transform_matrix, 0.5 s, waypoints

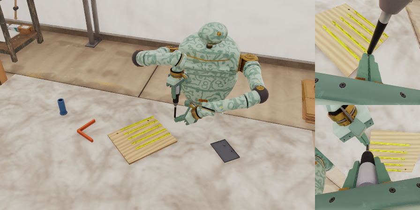R 539 -128 294, 0 0 -100, 89 -46 0, 31. L 540 -117 127, -15 -78 -60, -98 19 0, 2. Base. Camera 1832 58 1240, -77 -17 -61, -22 98 0
right matrix: 0.461 0.887 -0.002 0.539 0.887 -0.461 0.003 -0.128 0.001 -0.003 -1.000 0.294; gripper: 0.031
left matrix: -0.118 -0.982 -0.151 0.540 -0.592 0.191 -0.783 -0.117 0.797 -0.003 -0.604 0.127; gripper: 0.002
base: 0.000 0.000 0.000

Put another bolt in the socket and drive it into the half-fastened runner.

right matrix: 0.460 0.888 -0.004 0.539 0.888 -0.460 0.004 -0.128 0.002 -0.005 -1.000 0.288; gripper: 0.021
left matrix: -0.118 -0.981 -0.151 0.539 -0.592 0.191 -0.783 -0.117 0.797 -0.003 -0.604 0.128; gripper: 0.000
